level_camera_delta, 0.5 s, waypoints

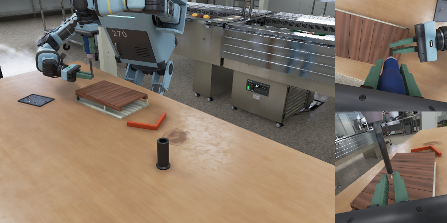R -376 499 1399, 97 15 -18, -18 0 -98, 12. L -366 368 1396, 0 100 0, -79 1 61, 34. Base. Camera 619, 0 44 90, 100 0 0

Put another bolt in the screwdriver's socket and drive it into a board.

R414526490468480544500 L596490481500500500486 B500500500
